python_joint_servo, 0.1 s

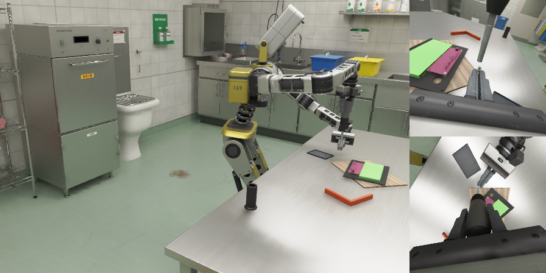R joints 97 25 -84 90 -84 99 -62, 461 -78 1028, 0 0 -100, 78 62 0, 37. L joints 50 18 -72 57 -41 60 -101, 464 -55 830, -17 -96 -23, -98 18 1, 2. Torso joints 401. Base. Camera 254 -1911 1443, -25 92 -31, 96 27 2
right.servo_j([1.694, 0.432, -1.467, 1.568, -1.458, 1.728, -1.089])
right.gripper.move(0.037)
left.servo_j([0.869, 0.322, -1.250, 1.003, -0.712, 1.044, -1.770])
left.gripper.move(0.002)
torso.move(0.401)
base.move(0.000, 0.000, 0.000)

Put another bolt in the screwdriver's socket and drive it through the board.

right.servo_j([1.696, 0.431, -1.466, 1.568, -1.457, 1.730, -1.089])
right.gripper.move(0.028)
left.servo_j([0.873, 0.315, -1.253, 1.007, -0.717, 1.033, -1.763])
left.gripper.move(0.000)
